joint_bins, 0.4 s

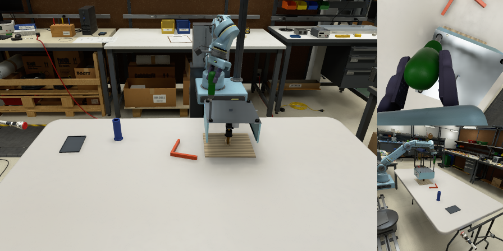R joints 2 45 -4 44 -44 95 -152, 729 -105 397, 19 -33 -92, -87 -49 0, 34. Torso joints 514. Base. Camera 1881 -244 811, -87 4 -49, 4 100 1

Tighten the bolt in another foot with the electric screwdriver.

128 127 128 131 129 125 130 2 128 128 128 128
